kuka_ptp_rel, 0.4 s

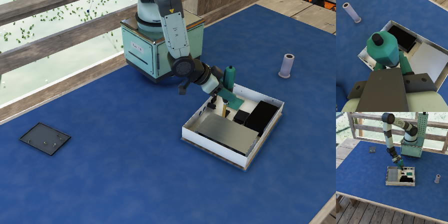R joints 42 48 15 134 -91 -37 -1, 371 -40 132, 37 65 -66, 87 -50 0, 38. Camera 876 -760 830, -55 49 -68, 67 74 0

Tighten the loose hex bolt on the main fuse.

PTP_REL {A1 -0.01, A2 0.29, A3 -0.03, A4 -0.12, A5 0.14, A6 0.03, A7 -0.26}
GRIP(28.4)
